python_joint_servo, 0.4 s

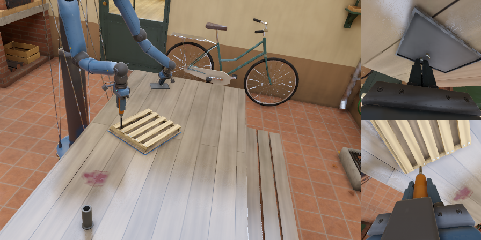R joints 10 7 98 0 -104 -72, 470 -287 213, 1 0 -100, 88 -48 0, 30. L joints 33 21 34 -28 -72 129, 325 493 20, -43 26 -86, -51 -86 0, 7. Torso joints 845. Base. Camera 1273 -1474 1065, -30 79 -54, 90 42 12
right.servo_j([0.182, 0.114, 1.712, 0.005, -1.820, -1.256])
right.gripper.move(0.030)
left.servo_j([0.572, 0.371, 0.596, -0.492, -1.260, 2.254])
left.gripper.move(0.007)
torso.move(0.845)
base.move(0.000, 0.000, 0.000)

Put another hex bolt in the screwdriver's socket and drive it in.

right.servo_j([0.180, 0.114, 1.709, 0.005, -1.818, -1.254])
right.gripper.move(0.001)
left.servo_j([0.573, 0.374, 0.587, -0.492, -1.253, 2.255])
left.gripper.move(0.009)
